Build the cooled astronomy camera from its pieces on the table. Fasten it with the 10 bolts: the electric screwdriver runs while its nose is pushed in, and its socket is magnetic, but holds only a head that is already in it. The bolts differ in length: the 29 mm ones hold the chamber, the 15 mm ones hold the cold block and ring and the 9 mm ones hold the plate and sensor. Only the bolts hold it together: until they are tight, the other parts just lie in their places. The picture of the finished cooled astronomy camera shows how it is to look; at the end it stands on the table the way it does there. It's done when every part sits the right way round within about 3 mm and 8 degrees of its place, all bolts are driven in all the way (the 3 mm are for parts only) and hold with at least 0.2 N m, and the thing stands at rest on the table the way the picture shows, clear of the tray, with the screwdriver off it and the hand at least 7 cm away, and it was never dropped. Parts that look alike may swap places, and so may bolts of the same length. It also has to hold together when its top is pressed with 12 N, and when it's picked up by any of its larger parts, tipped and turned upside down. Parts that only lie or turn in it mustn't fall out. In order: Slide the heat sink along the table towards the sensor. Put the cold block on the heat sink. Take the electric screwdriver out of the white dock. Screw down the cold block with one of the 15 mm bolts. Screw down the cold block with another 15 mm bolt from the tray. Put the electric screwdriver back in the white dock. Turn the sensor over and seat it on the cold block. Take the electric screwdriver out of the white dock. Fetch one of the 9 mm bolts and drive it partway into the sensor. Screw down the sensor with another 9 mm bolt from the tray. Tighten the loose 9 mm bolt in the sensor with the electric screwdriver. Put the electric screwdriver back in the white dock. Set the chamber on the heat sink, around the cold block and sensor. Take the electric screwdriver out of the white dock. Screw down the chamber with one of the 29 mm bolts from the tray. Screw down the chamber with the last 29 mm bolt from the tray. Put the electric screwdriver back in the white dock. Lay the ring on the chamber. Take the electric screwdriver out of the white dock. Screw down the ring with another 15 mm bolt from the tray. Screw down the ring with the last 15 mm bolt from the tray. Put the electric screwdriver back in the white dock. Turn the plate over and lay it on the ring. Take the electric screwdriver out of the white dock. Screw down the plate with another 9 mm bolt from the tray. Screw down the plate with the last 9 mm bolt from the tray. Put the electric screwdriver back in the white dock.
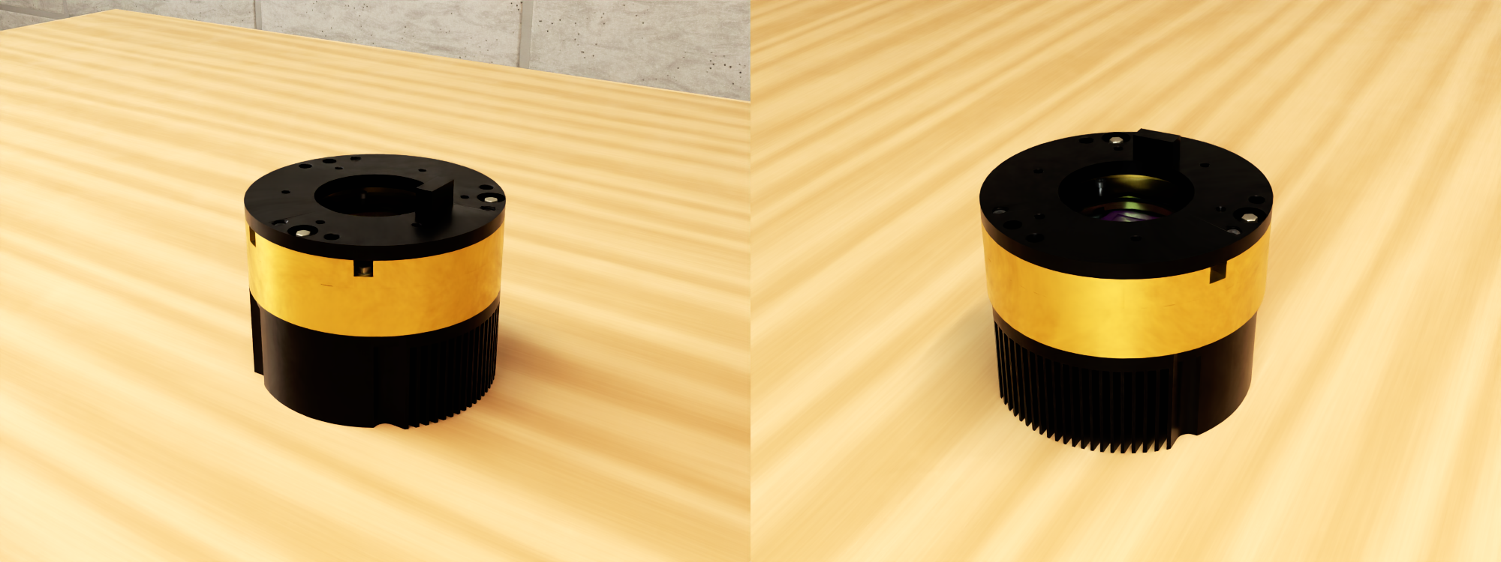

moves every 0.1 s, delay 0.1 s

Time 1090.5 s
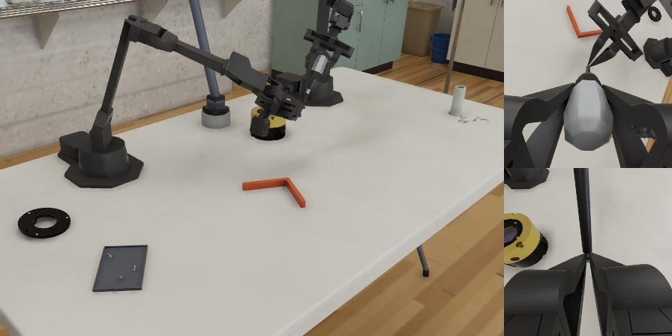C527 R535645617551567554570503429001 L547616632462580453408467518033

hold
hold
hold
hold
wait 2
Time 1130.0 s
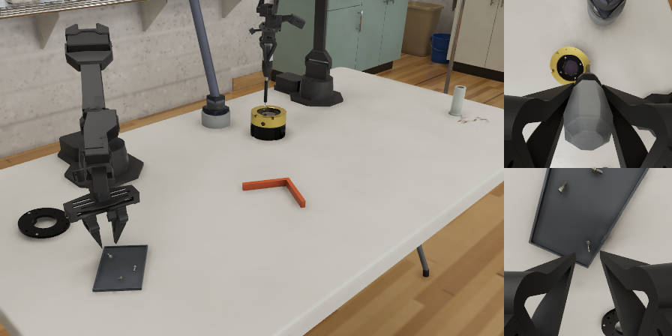C527 R426669489501600501415501447030 L512620675497600497498503600033

hold
hold
hold
hold
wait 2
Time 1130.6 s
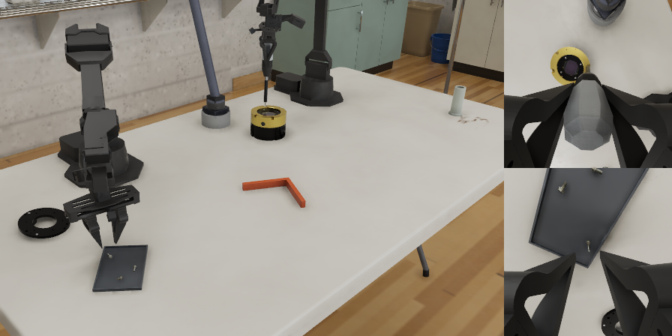C527 R426669489501600501415501447030 L512619675497600497498503600033

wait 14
L500490501
L500491502
hold
L500491503
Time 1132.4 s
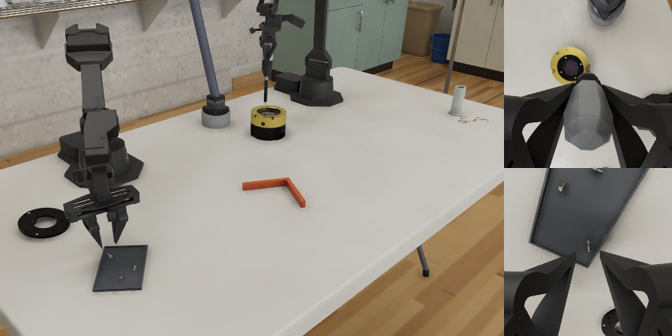C527 R426669489501600501415501447030 L512619675497600497498503600033

hold
hold
hold
hold
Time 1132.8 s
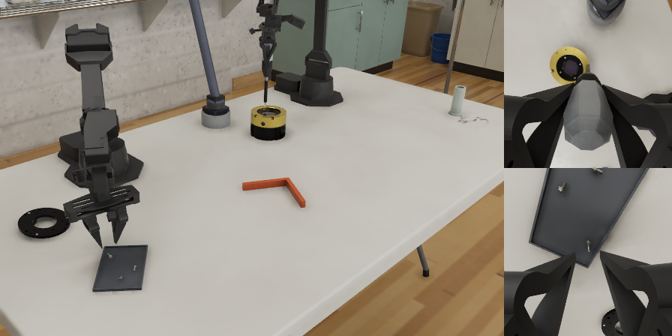C527 R426669489501600501415501447030 L512620675497600497498503600033

hold
hold
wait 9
L500490502
hold
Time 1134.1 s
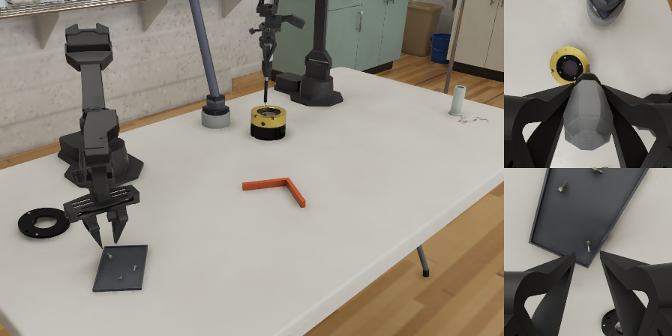C527 R426669489501600501415501447030 L512620675497600497498503600033

L500491502
L500491502
L500492502
L500492502
